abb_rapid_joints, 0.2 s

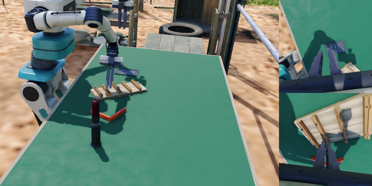R joints 102 8 -130 98 -85 82 -11, 409 -168 824, 1 -51 -86, 100 8 -3, 6. L joints 111 58 -91 112 107 -101 -40, 400 261 1046, 0 0 -100, 100 -10 0, 18. Torso joints 352. Base. Camera 729 -1654 1598, -9 88 -47, 99 13 6
T_ROB_R: MoveAbsJ [102.5,8.0,-129.7,98.1,-85.2,81.7,-11.0], vmax, fine, tool0;
T_ROB_R: g_MoveTo 6.0;
T_ROB_L: MoveAbsJ [111.3,57.9,-91.5,112.3,107.0,-100.9,-39.6], vmax, fine, tool0;
T_ROB_L: g_MoveTo 18.0;
Set_torso [352.4];
Set_base [0.0,0.0,0.0];

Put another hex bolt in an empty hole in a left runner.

T_ROB_R: MoveAbsJ [102.2,8.0,-129.8,97.8,-85.3,81.6,-11.1], vmax, fine, tool0;
T_ROB_R: g_MoveTo 0.4;
